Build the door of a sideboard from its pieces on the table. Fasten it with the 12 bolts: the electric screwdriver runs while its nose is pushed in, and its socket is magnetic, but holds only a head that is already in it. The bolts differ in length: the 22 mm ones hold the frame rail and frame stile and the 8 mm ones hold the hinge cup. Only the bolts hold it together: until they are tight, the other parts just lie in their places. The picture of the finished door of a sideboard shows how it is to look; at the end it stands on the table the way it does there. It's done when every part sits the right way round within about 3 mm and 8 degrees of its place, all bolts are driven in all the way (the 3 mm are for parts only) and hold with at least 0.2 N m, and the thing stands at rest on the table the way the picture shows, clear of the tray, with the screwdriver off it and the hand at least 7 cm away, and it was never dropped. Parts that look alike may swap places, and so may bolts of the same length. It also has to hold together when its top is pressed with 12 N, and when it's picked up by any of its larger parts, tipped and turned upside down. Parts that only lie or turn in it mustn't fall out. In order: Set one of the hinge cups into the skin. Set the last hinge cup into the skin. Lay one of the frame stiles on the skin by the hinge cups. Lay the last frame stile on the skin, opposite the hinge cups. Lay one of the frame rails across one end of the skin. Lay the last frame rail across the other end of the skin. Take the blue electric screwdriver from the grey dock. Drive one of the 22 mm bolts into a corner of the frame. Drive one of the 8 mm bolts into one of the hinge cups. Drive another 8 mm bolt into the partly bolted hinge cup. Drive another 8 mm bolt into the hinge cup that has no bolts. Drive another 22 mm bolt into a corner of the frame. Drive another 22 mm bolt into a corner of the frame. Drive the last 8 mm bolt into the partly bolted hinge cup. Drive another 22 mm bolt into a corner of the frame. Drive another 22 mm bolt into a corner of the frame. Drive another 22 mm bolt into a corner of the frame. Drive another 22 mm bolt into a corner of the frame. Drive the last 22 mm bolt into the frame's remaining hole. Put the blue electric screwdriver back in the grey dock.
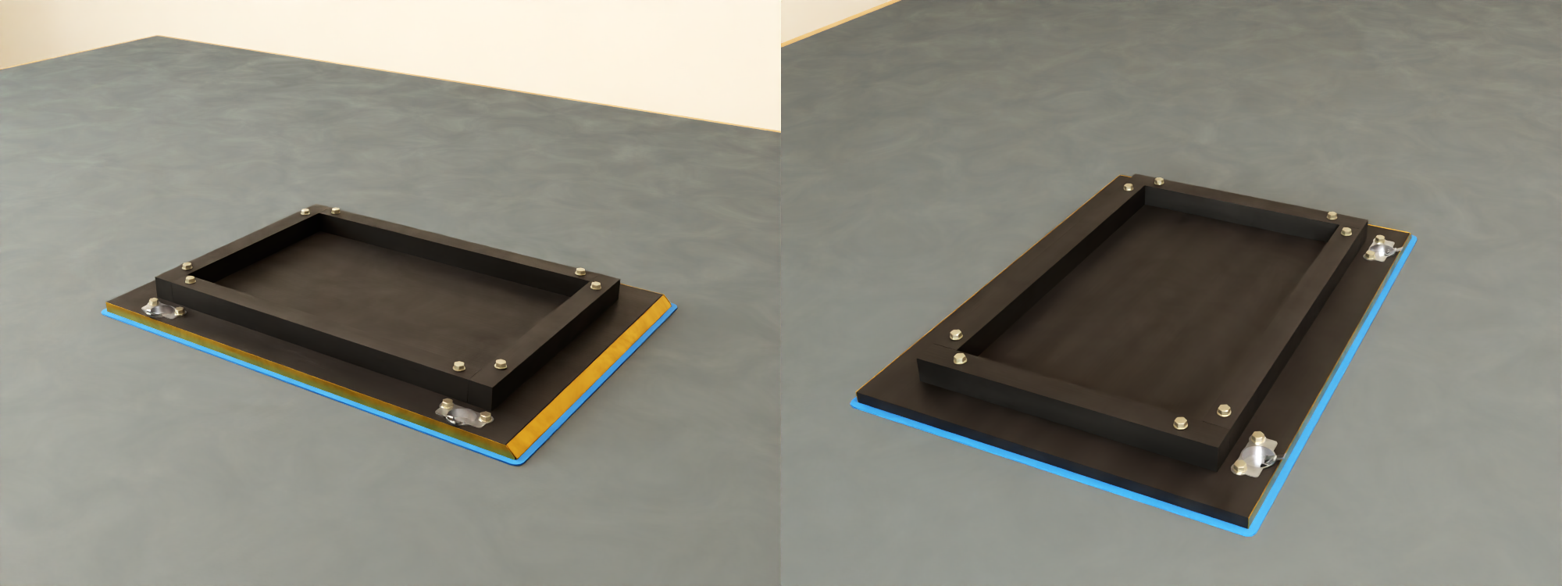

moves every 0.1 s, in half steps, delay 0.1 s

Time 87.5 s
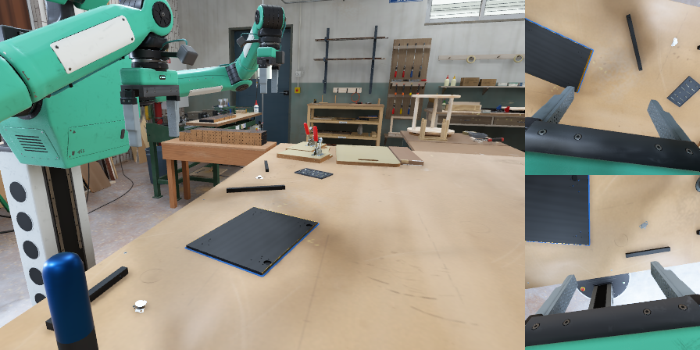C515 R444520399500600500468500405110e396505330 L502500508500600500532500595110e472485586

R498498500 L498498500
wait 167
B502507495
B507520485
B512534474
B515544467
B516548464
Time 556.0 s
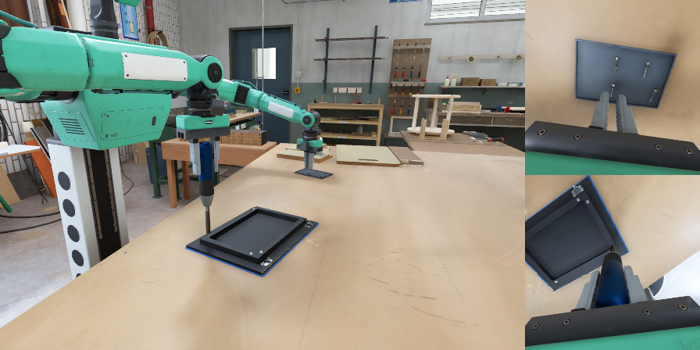C515 R463542422500600500421500438034e402485352 L550584589500600500570500429012e471503632

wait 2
R498500500 L498504500
R498506498 L496512499
R498508498 L496522499
R498506498 L496530499
R498504500 L498526498
R498502500 L498514498
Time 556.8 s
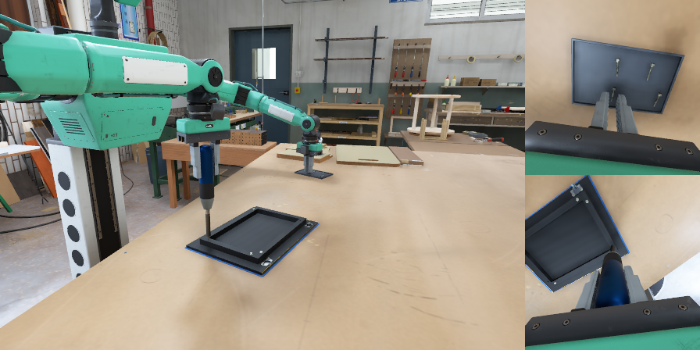C515 R463545422499600500421500438034e402486352 L550589589500600500570500429012e472505631

R496500499
R496502499
R496508499
R496512499
R496510499
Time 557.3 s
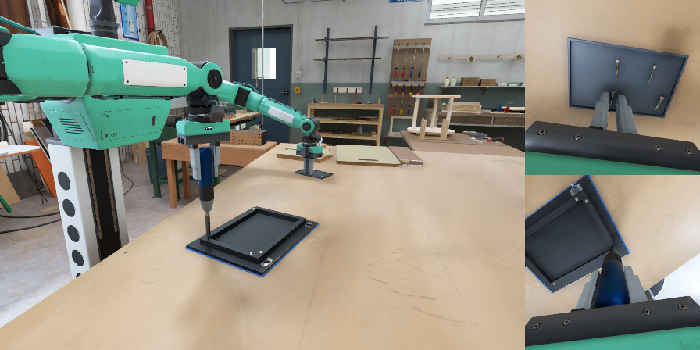C515 R463546422500600500421500438034e402487352 L550591588500600500570500429012e472506630

R498508498
hold
hold
hold
hold
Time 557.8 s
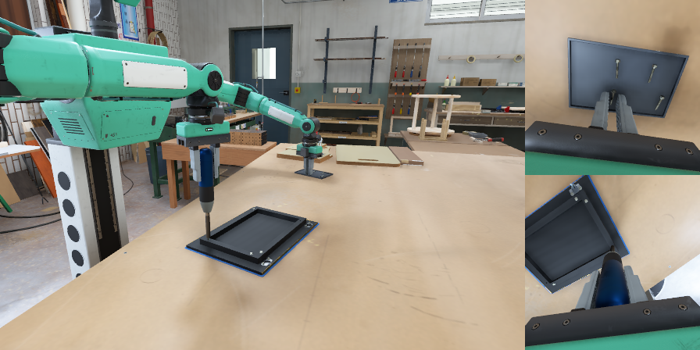C515 R463546422500600500421500438034e402487352 L550591588500600500570500429012e472506630

L498502500500502500496
hold
L498502500500500500497
L498502500500500500497
hold
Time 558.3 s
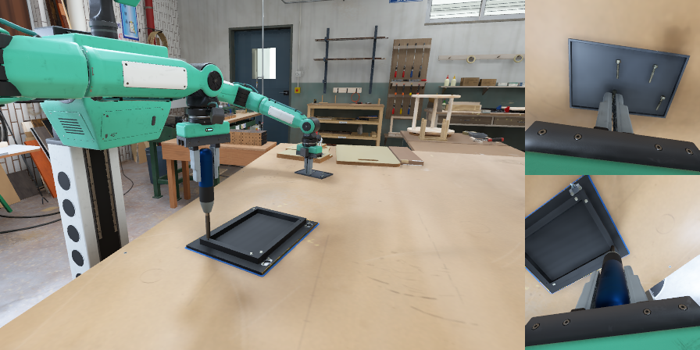C515 R463546422500600500421500438034e402487352 L550591589500600500570500428003e472506630

hold
hold
L498502498500500500497
hold
hold
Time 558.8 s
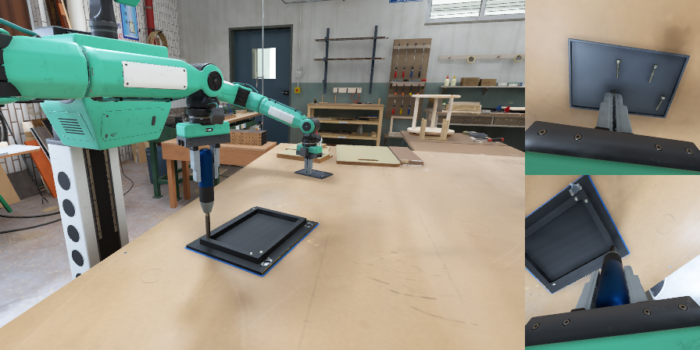C515 R463547422500600500421500438034e402487352 L550591589500600500570500428002e472506630

hold
hold
hold
hold
hold
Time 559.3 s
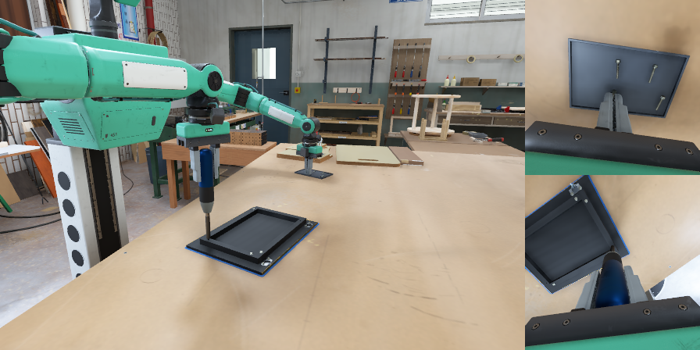C515 R463547422500600500421500438034e402487352 L550591589500600500570500428002e472506630

hold
L498500498
R498506500 L498496498
R498508500 L498486498
L498470498
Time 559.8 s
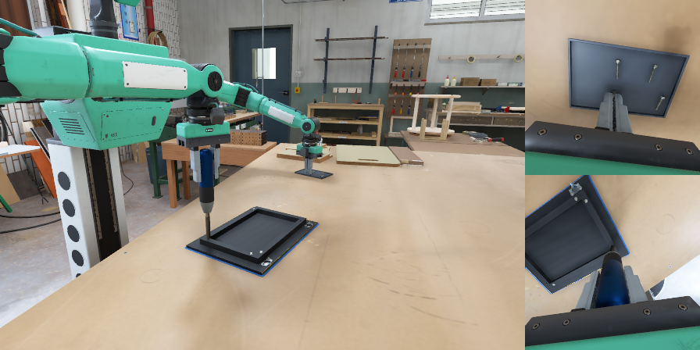C515 R463547422499600500421500438034e402488352 L550591588500600500570500428002e472506630

R496506499 L494462489499502496500
L485470460497510483500
R496506499 L479480433498518471500
L474484417497524463500
L469486410498526461500
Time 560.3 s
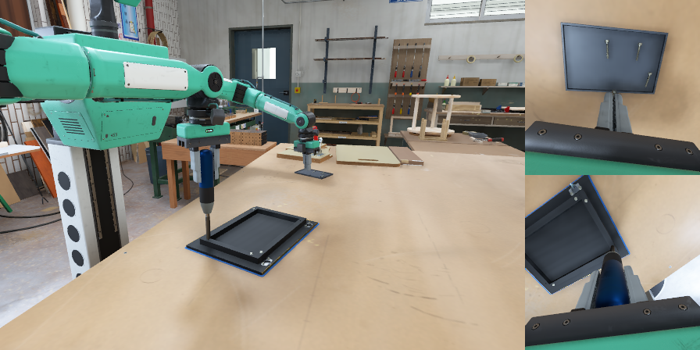C515 R463547422500600500421500438034e402488352 L548584580512599498564491423002e469501633

L466488404498526459500
R496508499 L469488402500526459500
L467488400502524458500
L467488400505522456500
L469488402507522456500
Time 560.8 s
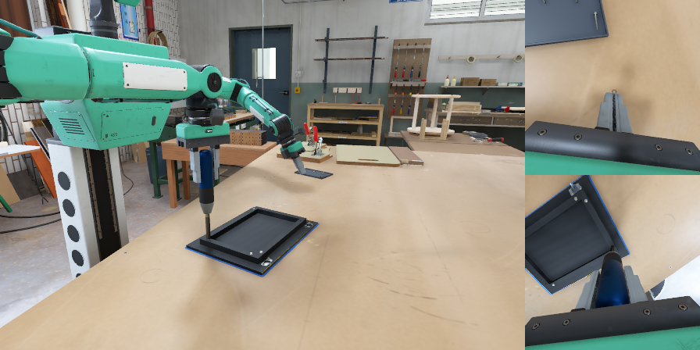C515 R463547422500600500421500438034e402488352 L539581554548587490535471411002e468501634

L471488402509522457500
R498506500 L472486405509520455500
L471484402511518455500e524586450
L466484404513516456500
R496508497 L466482404513514454500
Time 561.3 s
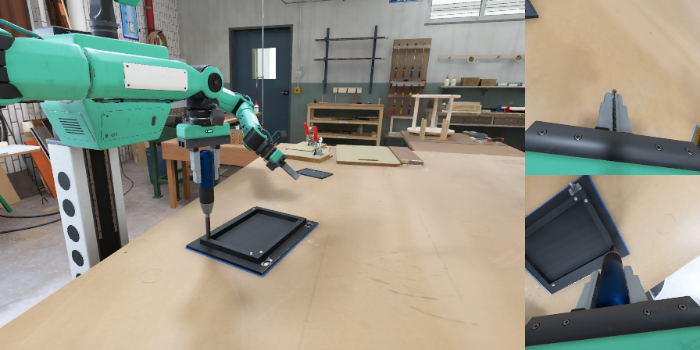C515 R463547422500600500421500438034e403488352 L530578528576562484504470405002e473520625

L464484405515512454500
R498506500 L462484405517512455500
L462484407517510455500
L462486413517506456500e507574412
L466486424514504462500
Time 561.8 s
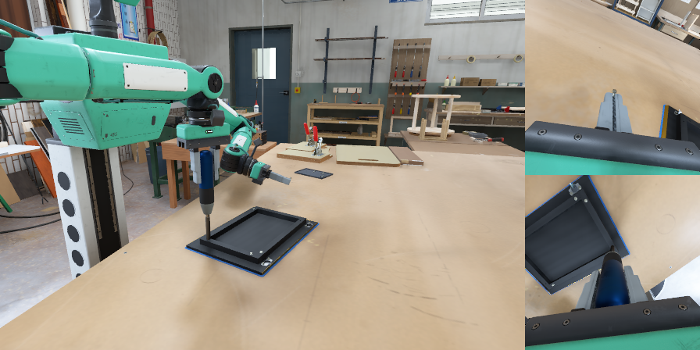C515 R463548422499600500421500438034e403488352 L520573502594528480483486402002e475546604

R496506499 L473488440510504469500
L481490462508502481500
L488494479504500489500
R498506500
R498508500 L498498498
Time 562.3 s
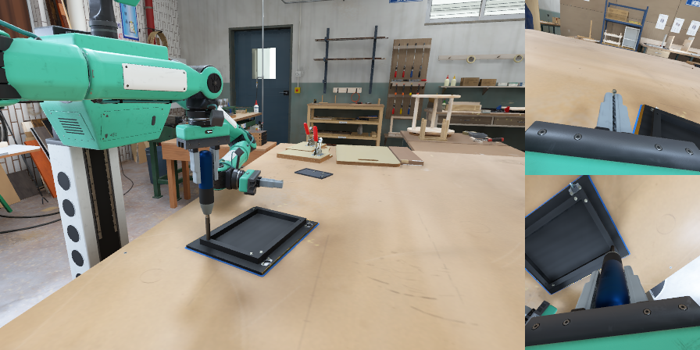C515 R463548422500600500421500438034e402488352 L513571487598505480480500402002e476556589

hold
hold
hold
hold
hold
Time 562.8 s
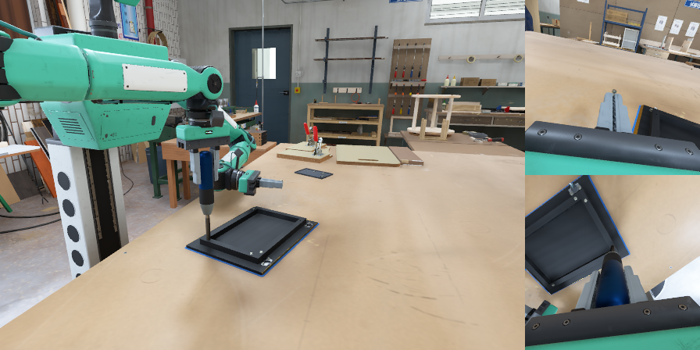C515 R463548422500600500421500438034e402488352 L513571487598505479479500402002e476557589

R498508500
hold
hold
hold
hold
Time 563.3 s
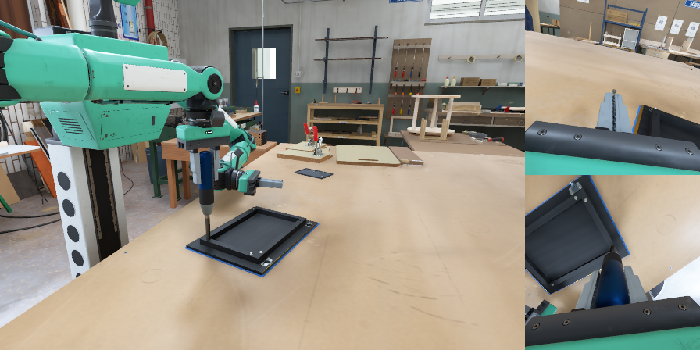C515 R463548422500600500422500438034e402488352 L513571487598505479479500402002e476557589

hold
hold
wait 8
R498504500
R498500500
R498490500
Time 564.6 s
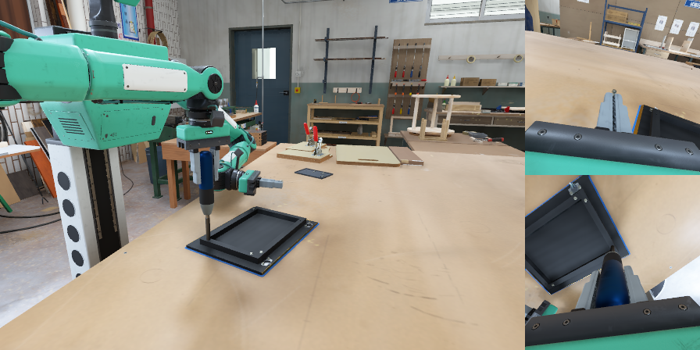C515 R463548422500600500421500438034e402488352 L513571487598505479479500402002e476557589

R498480502
R501468506
R507452516
R520456533
R540466555e560480538 L498500502
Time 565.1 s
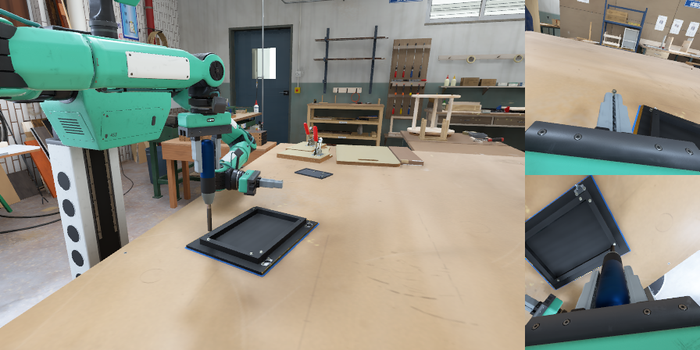C515 R465540424500600500421500438034e404485353 L513571487598505480479500402002e476557589

R555474570
R558476579
R555474580
R556472578
R556474575
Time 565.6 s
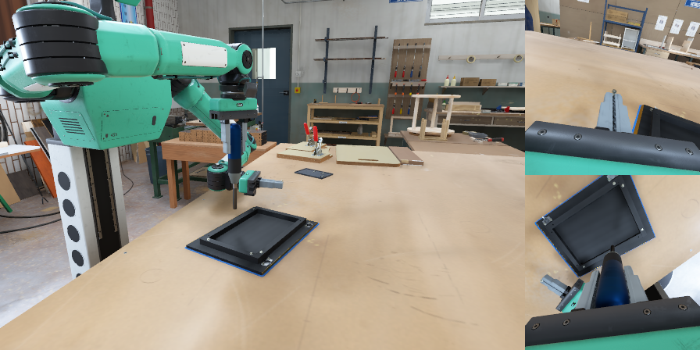C515 R480534444499600500421499438034e424481367 L513571487598505480480500402002e476557589

R555476574e557484573
R554476576 Le504498499
R553474580
R553472580
R552476578
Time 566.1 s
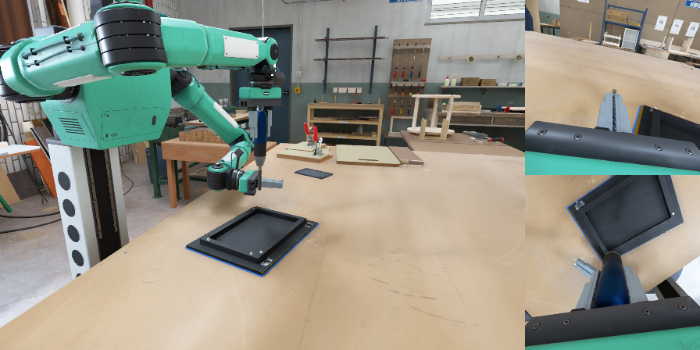C515 R497528465499600500421499438034e440476388 L513571487598505479479500402002e476556589

R553476574
R556476575
R548482565
R528496542
R513508519
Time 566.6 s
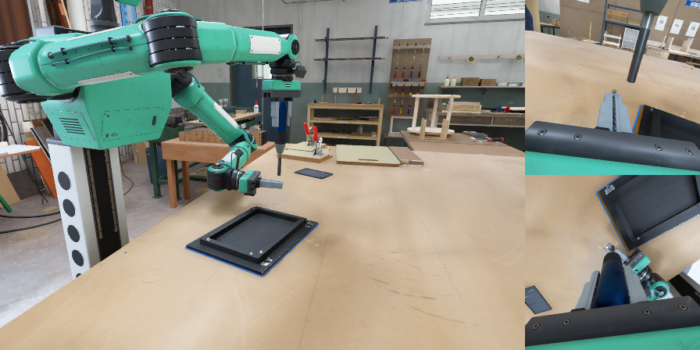C515 R511523485499600500421499438034e451474412 L513571487598505480479500402002e476556589

R504510501
R498508498
R498502498
hold
hold
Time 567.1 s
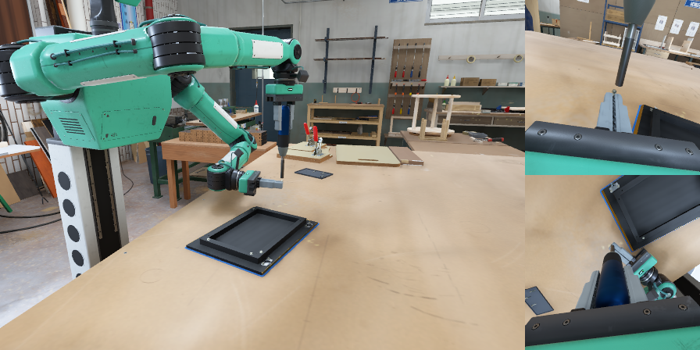C515 R513526486500600500421500438034e452475415 L513571487598505479479500402002e476556589

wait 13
R496498501
R497500504
R497502505
R497504504 L498496500
R498502502
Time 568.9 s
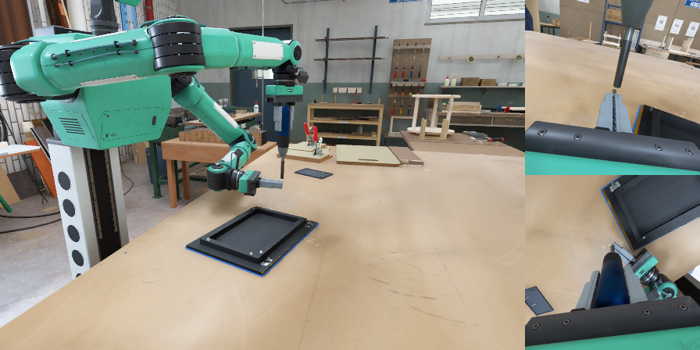C515 R513527487500600500421500438034e452476416 L513571487598505479479500402002e476556589

R498500500
R496502497
R496508497
R496512497 L498496500500500498500
R498514500 L498494500
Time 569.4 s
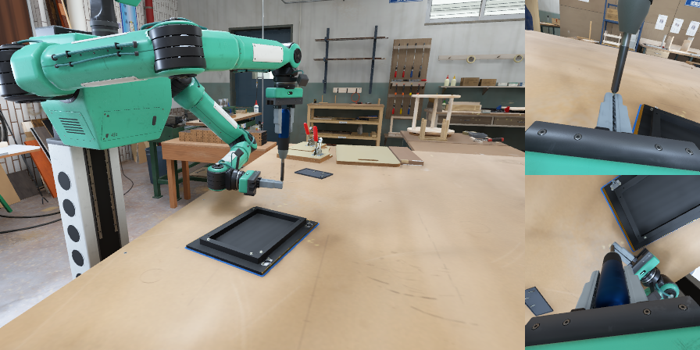C515 R513529487500600500421500438034e452477416 L513571487598506479479500402002e476556589

R498512500
hold
hold
hold
R496500499
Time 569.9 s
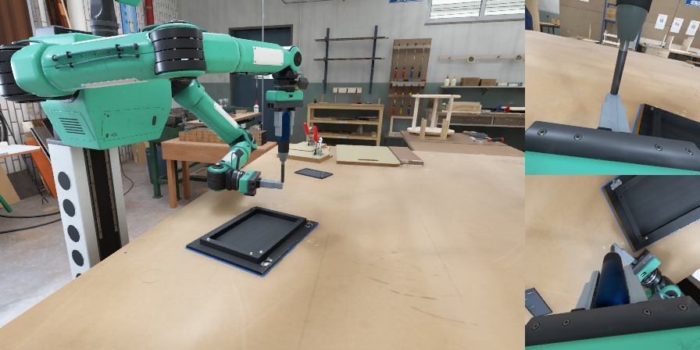C515 R513531487500600500421500438034e452478416 L513571487598506479479500402000e476556589

R496494499
hold
R496496499
hold
hold
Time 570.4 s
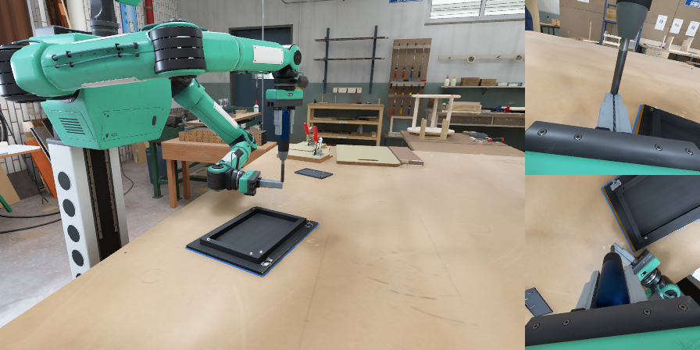C515 R513530487500600500421500438034e452477416 L513571487598505479479500402001e476556589

hold
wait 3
L496498499500500500514
L496498499500500500510
L498498500
hold
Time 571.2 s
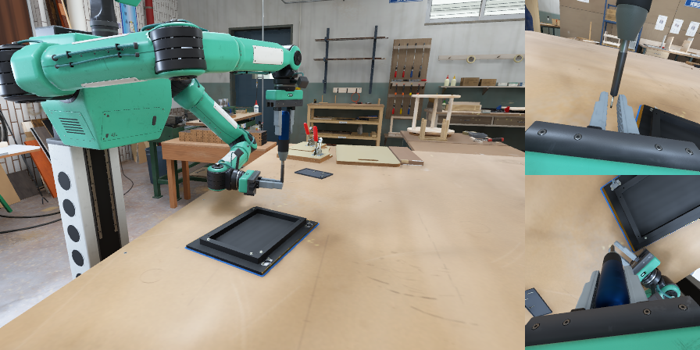C515 R513530487500600500421499438034e452477416 L513571487598505479479500402012e476556589

L496498499
L490498500
R496494497 L483498503
R498492498 L476498507
R501490496 L478498518499500504500
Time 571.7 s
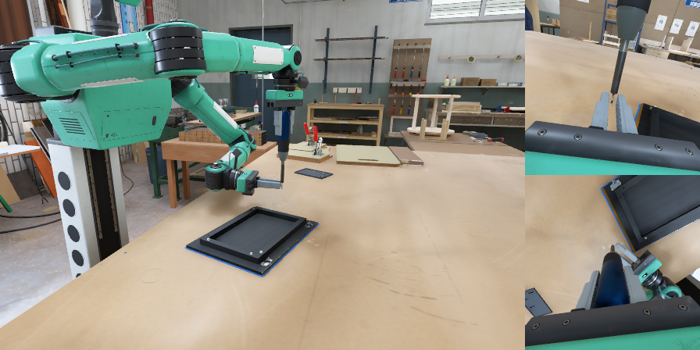C515 R513530487500600500421500438034e452477416 L511571488598505479479500402012e476557589

R499486494 L504502544492500519500
R493484484 L531506569485498534500
R474488466 L546508585484494542500
R455494448 L548510585484492542500
R444496436 L547508583485492542500
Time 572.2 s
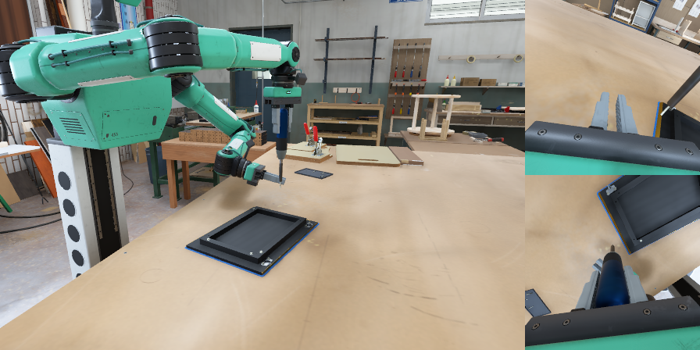C515 R510528482500600500421500438034e451476412 L518573504594529480484485402012e475547604

R438496433 L546508585485490542500e502404574
R438498434 L548508587485488542500
R442498435 L548508587487488542500
R440500433 L547508589489486543500
R436502432 L545508589490484541500
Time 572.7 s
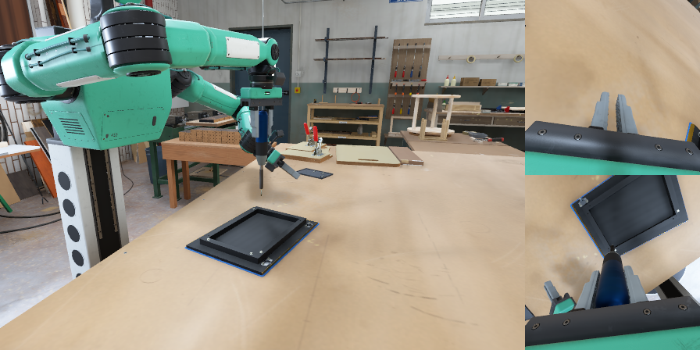C515 R494528464500600500421500438034e441476390 L532576528577562483504470405012e473521624

R436502430 L545506589490482541500
R440500431 L545504591492480541500
R442498431 L545504591494478542500
R442498431 L545506589494478540500
R442498431 L546506587496478540500
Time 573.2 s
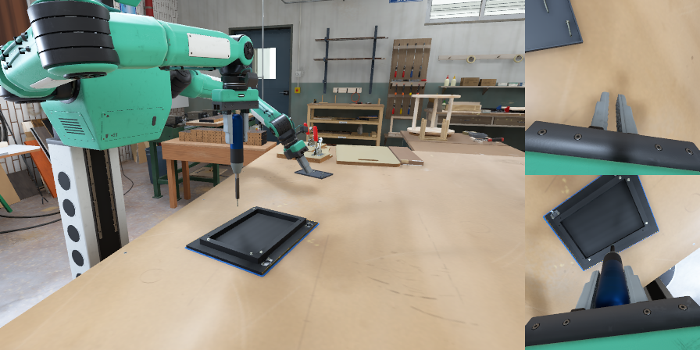C515 R478529446500600500421500438034e427478370 L546578553551586490533470411012e470504633

R441500429 L547504589498478540500
R440502433e429502445 L545502589498476540500
R447504440 L544502588500476539500
R465510462 L545498589503476537500
R483516482 L541498582505478536500
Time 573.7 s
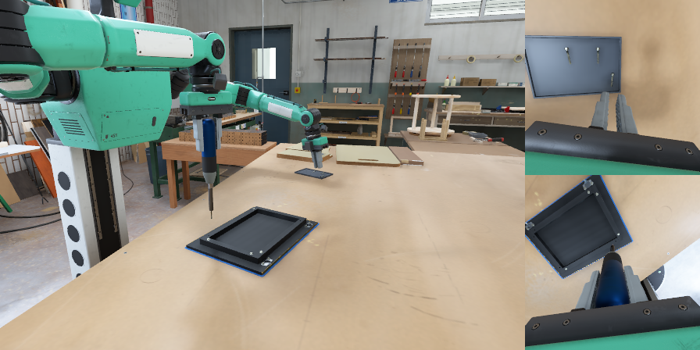C515 R463531429500600500421500438034e408479355 L560580578517599496561487422012e473505630

R495516495 L525510556505484525500
R496512499 L513520529504490513500
R496506499 L502518513
R496502499 L497510504
L496504501
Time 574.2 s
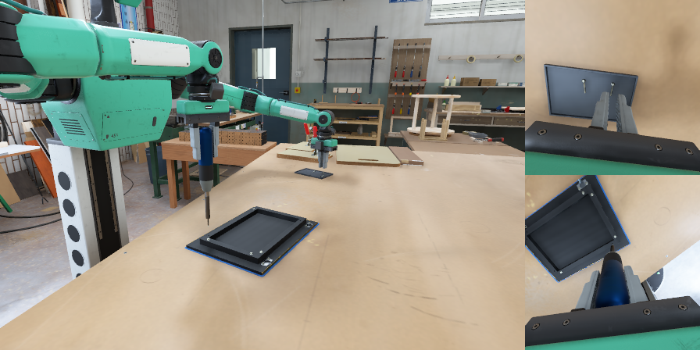C515 R463535427500600500421500438034e405482354 L566584588500600499570499428012e480511622

hold
hold
hold
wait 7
R498504500
R498514502
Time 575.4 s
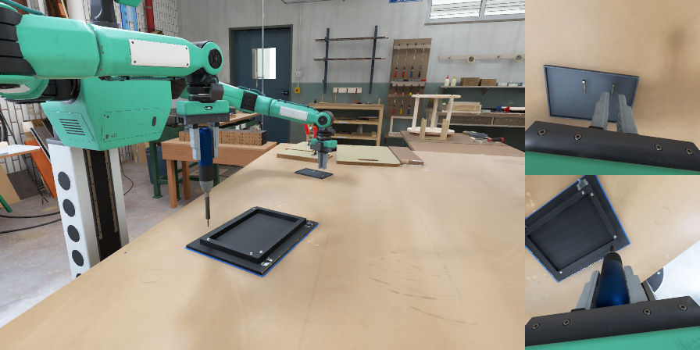C515 R463535428500600500421500438034e406482354 L566584589501600500570499428012e480512622

R497520504
R495520503
R495514503
R496506501
R496500499
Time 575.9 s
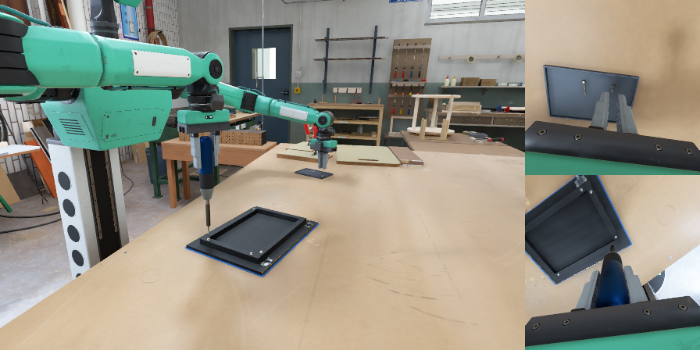C515 R463541428500600500421500438034e406485354 L566584589501600500570499428012e480512622

R498500500
R498500500
hold
R496500499
hold
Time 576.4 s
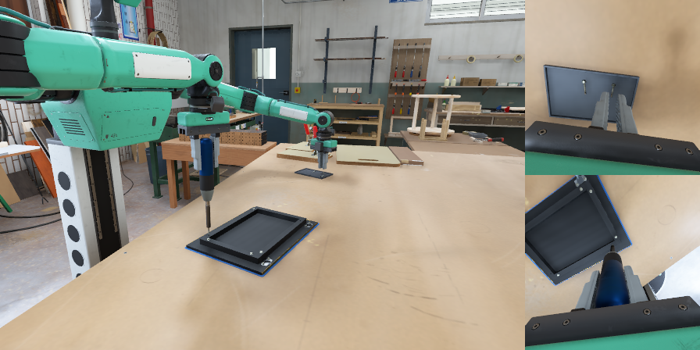C515 R463541429500600500421500438034e407485354 L566584589501600500570499428012e480512622

R496502497
hold
R498502500
R498502500
hold
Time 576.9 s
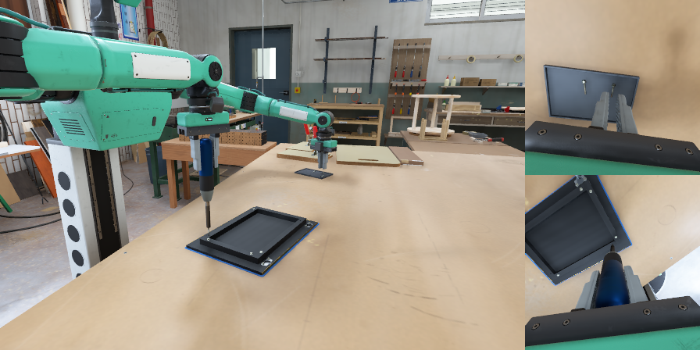C515 R462542428500600500421500438034e406485354 L566584589501600500570499428012e480512622

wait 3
R496500499
R496494499
R496490499
R498492498
hold
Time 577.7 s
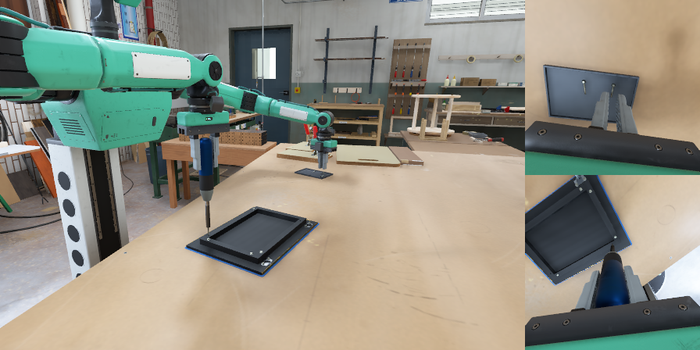C515 R462541428499600500421500438034e406485354 L566584588501600500570499428012e480512622

hold
R496498499
R496500501
R498500502
R498500500
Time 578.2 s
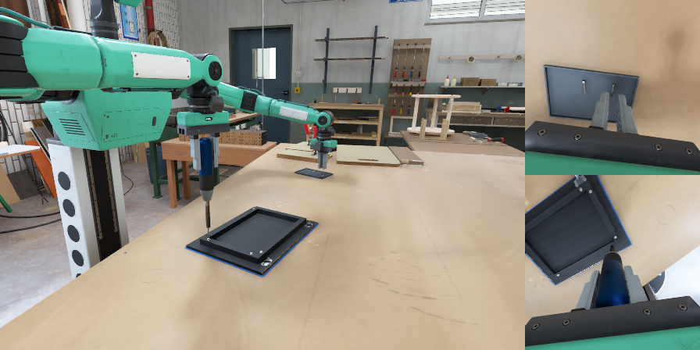C515 R462541428500600500421500438034e406485354 L566584589501600500570499428012e480512622

R498502498
hold
hold
hold
hold
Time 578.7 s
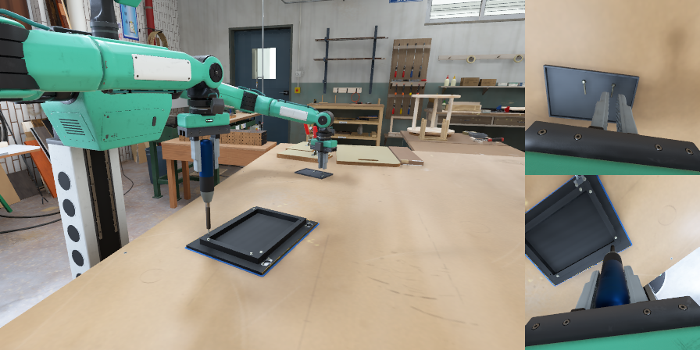C515 R463542428500600500421500438034e406486354 L566584589501600500570499428012e480512622

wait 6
R496500499 L498502498
R498508500 L496508497502498500500e508500491
R498512500 L496518497
R498508500 L496528497500496500500
R498504500 L495530497
R498500500 L496518497
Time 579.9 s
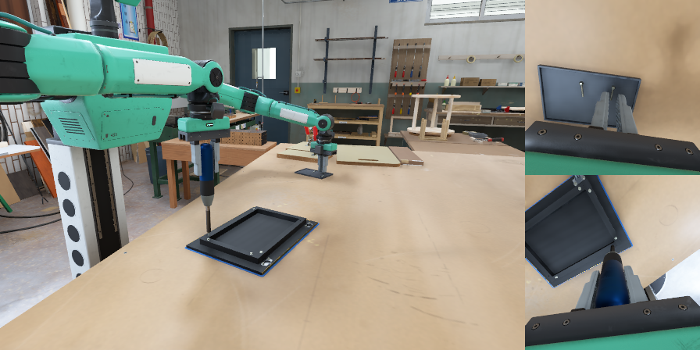C515 R463545428499600500421500438034e406487354 L566589588500600500571500430012e481513621

R498500500
R498502500 L498502500
R498506500
R496514499
R496514499
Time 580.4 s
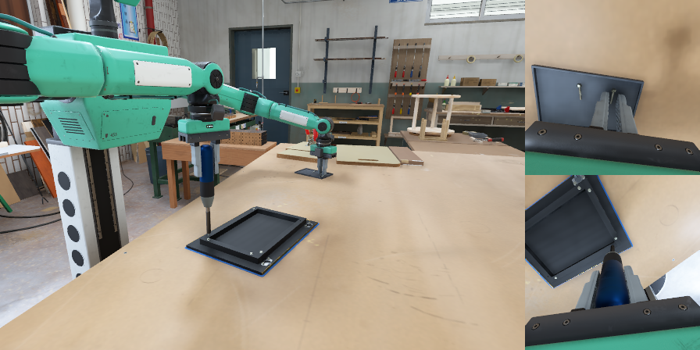C515 R463546428499600500421499438034e407487354 L566591588500600500571500430012e481514620

hold
R498508500
hold
hold
hold
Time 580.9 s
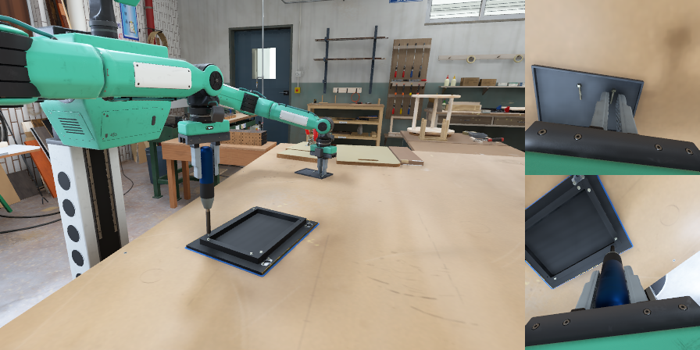C515 R462546428500600500421499438034e407488354 L566591588500600500571500430012e481514620

L498502500500500500496
hold
L498502500502500500497
hold
L496502499500500500500
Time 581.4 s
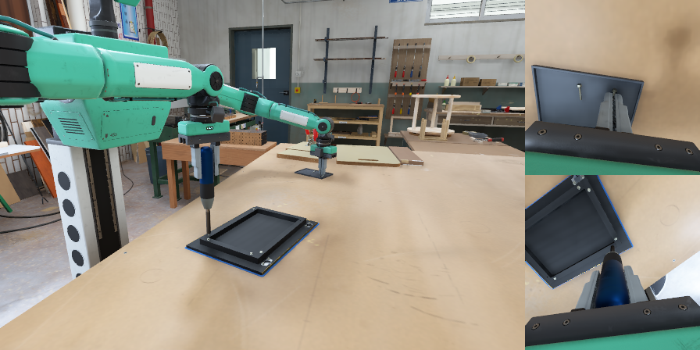C515 R462547428500600500421499438034e407488354 L566591588500600500571500430001e481514620

hold
L496502499500500500497
hold
hold
hold
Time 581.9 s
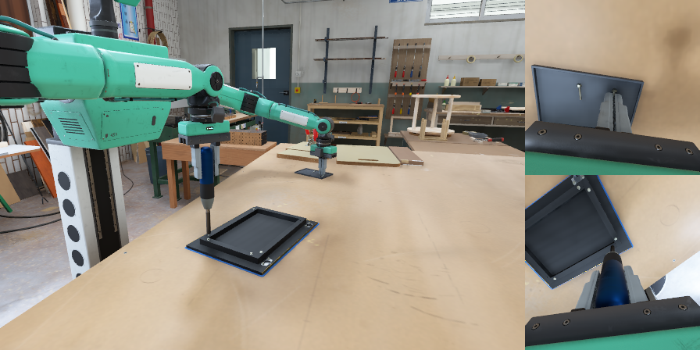C515 R463547428499600500421499438034e407488354 L566591588500600500571500430001e481514620

hold
hold
hold
hold
hold
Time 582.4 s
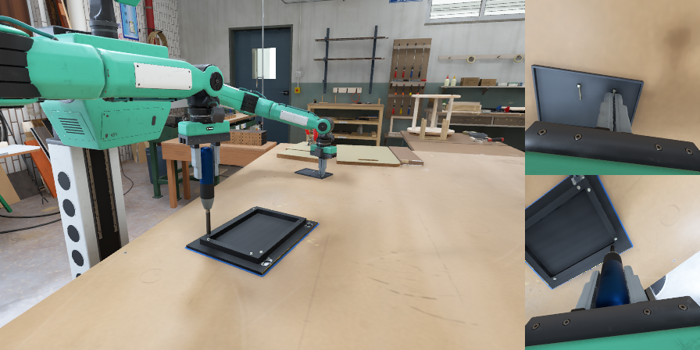C515 R463547428499600500421499438034e407488354 L566591588500600500571500430001e481514620

hold
hold
R498508500 L496498499
R498510500 L496492499
L496478499
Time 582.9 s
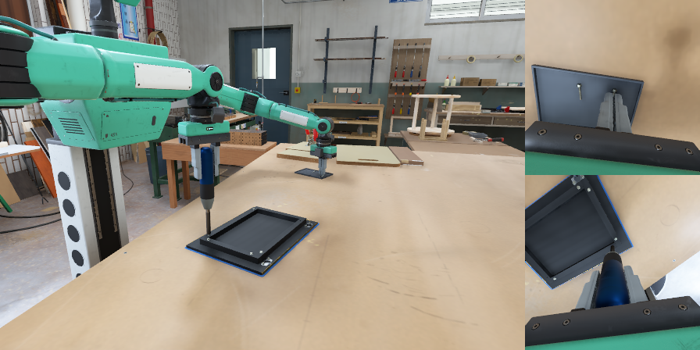C515 R463547428499600500421499438034e407488354 L566591588500600500571500430001e481514620

R496510499 L497466495500502498500
L487466475498508489500
L475474450496514479500
L467482430496520469500
L461488419497522465500
